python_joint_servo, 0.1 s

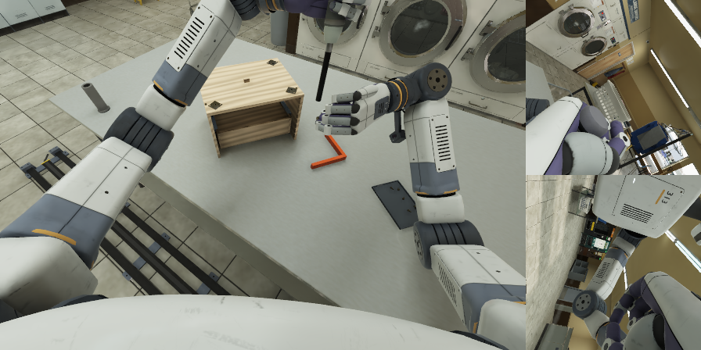R joints 40 22 -13 95 123 -98 -121, 479 -69 291, 20 94 -29, -94 27 23, 0, tips 18 41 106, 19 54 108, 7 45 63, -10 42 57, -21 41 52. L joints 71 9 -40 79 134 -65 48, 466 -104 522, -85 -50 18, -50 87 5, 0, tips 35 -66 101, 20 -39 67, 5 -38 67, -9 -33 63, -22 -31 60. Torso joints 641. Base. Camera 123 6 582, 58 5 -81, 9 -100 0
right.servo_j([0.705, 0.385, -0.234, 1.656, 2.138, -1.705, -2.112])
right.gripper.move(0.000)
right.move_thumb(0.018, 0.041, 0.106)
right.move_index(0.019, 0.054, 0.108)
right.move_middle(0.007, 0.045, 0.063)
right.move_ring(-0.010, 0.042, 0.057)
right.move_little(-0.021, 0.041, 0.052)
left.servo_j([1.247, 0.160, -0.697, 1.378, 2.339, -1.137, 0.836])
left.gripper.move(0.000)
left.move_thumb(0.035, -0.066, 0.101)
left.move_index(0.020, -0.039, 0.067)
left.move_middle(0.005, -0.038, 0.067)
left.move_ring(-0.009, -0.033, 0.063)
left.move_little(-0.022, -0.031, 0.060)
torso.move(0.641)
base.move(0.000, 0.000, 0.000)

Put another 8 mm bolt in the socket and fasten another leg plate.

right.servo_j([0.714, 0.360, -0.235, 1.644, 2.143, -1.704, -2.136])
right.move_thumb(0.018, 0.045, 0.104)
right.move_index(0.020, 0.051, 0.106)
right.move_middle(0.007, 0.044, 0.064)
left.servo_j([1.226, 0.164, -0.700, 1.397, 2.333, -1.136, 0.828])
left.move_thumb(0.035, -0.068, 0.099)
left.move_index(0.021, -0.046, 0.057)
left.move_middle(0.005, -0.046, 0.056)
left.move_ring(-0.011, -0.043, 0.054)
left.move_little(-0.023, -0.041, 0.048)
